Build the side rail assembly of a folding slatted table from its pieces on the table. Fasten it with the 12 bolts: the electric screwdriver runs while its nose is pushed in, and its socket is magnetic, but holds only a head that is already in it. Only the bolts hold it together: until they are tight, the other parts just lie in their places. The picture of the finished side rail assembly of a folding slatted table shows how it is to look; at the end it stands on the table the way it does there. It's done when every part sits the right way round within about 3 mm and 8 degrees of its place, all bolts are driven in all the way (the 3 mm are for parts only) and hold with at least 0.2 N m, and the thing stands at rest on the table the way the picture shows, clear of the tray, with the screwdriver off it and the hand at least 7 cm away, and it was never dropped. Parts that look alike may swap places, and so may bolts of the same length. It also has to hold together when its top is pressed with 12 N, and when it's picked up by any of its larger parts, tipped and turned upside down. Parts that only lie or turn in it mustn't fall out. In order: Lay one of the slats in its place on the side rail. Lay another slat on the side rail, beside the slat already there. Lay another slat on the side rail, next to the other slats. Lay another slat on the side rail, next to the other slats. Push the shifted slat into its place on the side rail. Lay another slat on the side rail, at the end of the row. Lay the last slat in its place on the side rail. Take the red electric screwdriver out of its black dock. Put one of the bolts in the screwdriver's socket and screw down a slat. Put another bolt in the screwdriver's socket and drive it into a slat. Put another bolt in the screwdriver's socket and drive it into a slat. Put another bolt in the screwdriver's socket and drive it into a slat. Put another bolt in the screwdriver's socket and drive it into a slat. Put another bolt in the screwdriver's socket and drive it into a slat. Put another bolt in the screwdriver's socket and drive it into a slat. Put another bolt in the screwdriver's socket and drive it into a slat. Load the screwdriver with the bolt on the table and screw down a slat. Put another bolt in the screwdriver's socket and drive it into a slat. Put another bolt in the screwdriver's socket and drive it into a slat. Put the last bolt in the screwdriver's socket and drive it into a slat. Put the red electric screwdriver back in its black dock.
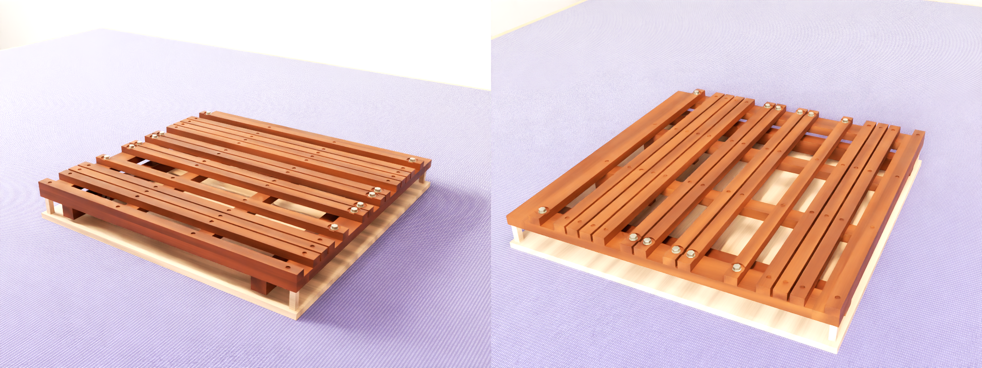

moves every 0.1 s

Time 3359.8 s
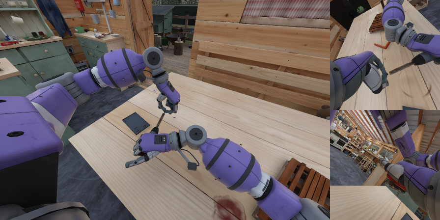C543 R475600294434575498425434493000t567594579i521535572m505535571r489533566e573578245 L501586337475597498407477530000t517459606i520447608m506455563r490457556e425548321 E536544

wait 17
Lt502494496
hold
hold
hold
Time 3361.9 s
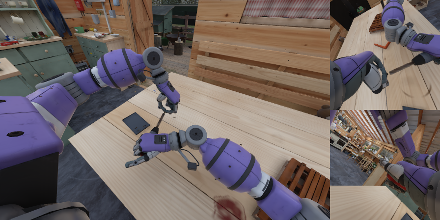C543 R475600294434575498425434493000t567594579i521535572m505535571r489533566e573578245 L501586337475597498407477530000t518459606i520447608m506455563r490457556e425548321 E536544

hold
hold
hold
hold
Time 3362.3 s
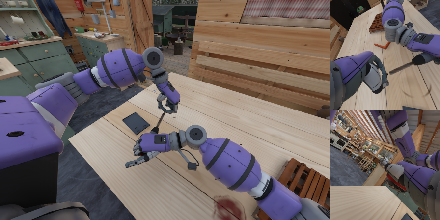C543 R475600294434575498425434493000t567594579i521535572m505535571r489533566e573578245 L501586337475597498407477530000t518459606i520447608m506455563r490457556e425548321 E536544

Lt501494496
hold
L500500499
L499500497
L498500496
